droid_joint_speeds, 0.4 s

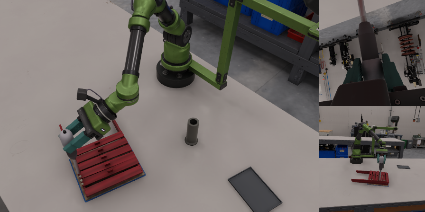R joints -14 33 20 92 -107 52 -84, 590 172 210, 85 -21 -48, 25 97 1, 38. Camera 744 731 910, -45 -51 -73, -75 67 0

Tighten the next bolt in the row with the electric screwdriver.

[0.11, -0.07, 0.03, 0.09, -0.04, -0.28, 0.04, 0.99]
